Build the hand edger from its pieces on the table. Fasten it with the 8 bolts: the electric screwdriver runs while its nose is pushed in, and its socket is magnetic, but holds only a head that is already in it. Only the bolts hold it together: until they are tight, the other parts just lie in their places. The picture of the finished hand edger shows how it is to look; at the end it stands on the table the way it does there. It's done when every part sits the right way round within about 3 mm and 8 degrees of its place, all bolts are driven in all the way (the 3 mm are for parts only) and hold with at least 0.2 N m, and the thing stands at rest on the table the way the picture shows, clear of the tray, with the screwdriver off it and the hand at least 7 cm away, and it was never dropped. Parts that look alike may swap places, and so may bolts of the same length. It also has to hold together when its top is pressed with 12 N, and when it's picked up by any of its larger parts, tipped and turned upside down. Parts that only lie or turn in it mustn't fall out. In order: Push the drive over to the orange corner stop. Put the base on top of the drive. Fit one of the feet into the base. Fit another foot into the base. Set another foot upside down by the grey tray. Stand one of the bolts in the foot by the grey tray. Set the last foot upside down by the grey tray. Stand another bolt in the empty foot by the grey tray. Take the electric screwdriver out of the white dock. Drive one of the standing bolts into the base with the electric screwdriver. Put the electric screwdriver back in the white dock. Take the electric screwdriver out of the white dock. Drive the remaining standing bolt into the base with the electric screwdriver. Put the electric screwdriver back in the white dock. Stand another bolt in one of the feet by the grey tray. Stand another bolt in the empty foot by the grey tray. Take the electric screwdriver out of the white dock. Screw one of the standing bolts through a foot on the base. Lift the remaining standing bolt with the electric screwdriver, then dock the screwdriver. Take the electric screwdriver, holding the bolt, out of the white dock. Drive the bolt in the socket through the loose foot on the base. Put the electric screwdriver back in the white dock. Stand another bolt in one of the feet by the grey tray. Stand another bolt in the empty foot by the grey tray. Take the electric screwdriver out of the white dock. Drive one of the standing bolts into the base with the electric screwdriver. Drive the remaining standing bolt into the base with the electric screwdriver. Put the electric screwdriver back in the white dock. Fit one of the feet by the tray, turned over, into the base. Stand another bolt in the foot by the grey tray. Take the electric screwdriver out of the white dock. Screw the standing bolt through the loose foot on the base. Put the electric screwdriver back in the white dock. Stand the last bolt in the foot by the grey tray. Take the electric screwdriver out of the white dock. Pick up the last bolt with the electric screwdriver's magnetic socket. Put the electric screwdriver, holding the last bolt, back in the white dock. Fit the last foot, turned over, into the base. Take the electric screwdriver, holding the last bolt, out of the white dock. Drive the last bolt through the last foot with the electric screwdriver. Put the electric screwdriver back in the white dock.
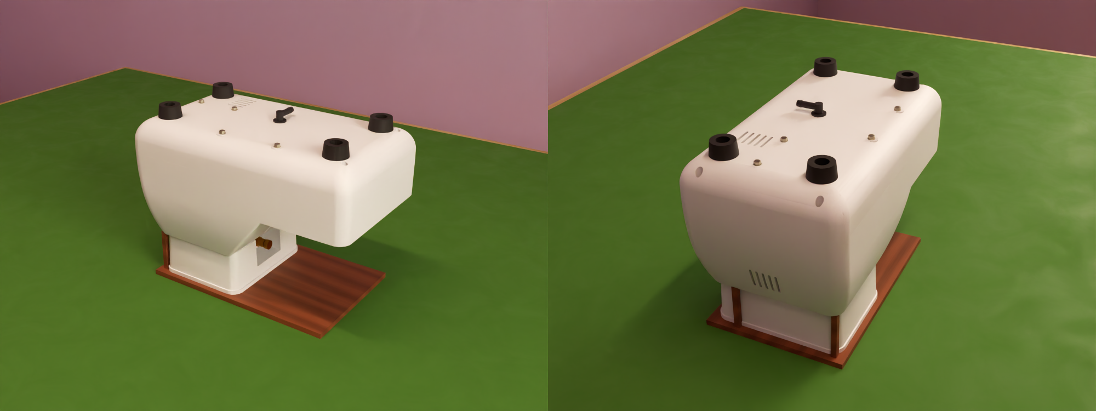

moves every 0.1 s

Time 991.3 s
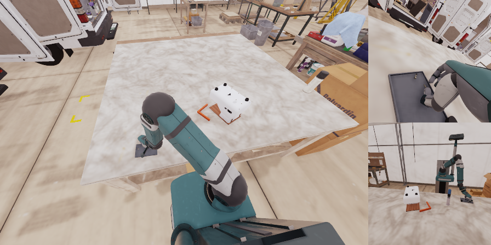C553 R429698346481598502431485571007t518531606i518563608m506543573e482567312

R499508500
R500503500
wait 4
R500501500t500499500
hold
R500501500
R500502500
hold
Rt500499501
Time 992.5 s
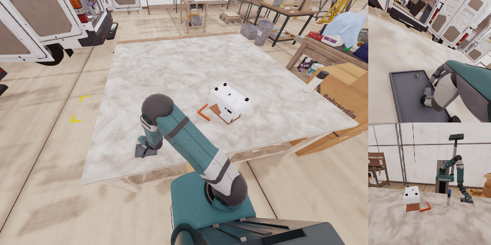C553 R428700347481598502431485571008t518531605i518564608m506543574e481569312

R500501500
Rt500502501
Rt500502500i500498499m500500499
Rt500504499i501496498m500500497
hold
Ri500497499m500500497
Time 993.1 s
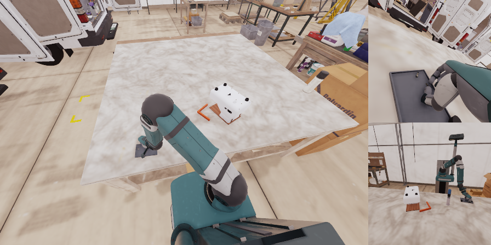C553 R429701347481598502431485571003t518534605i519560606m506543571e481569312

Rt500502500i500498500m500500497
Ri500498500m500500497
Rt500502500i500498500m500500497
Ri500498500m500500497
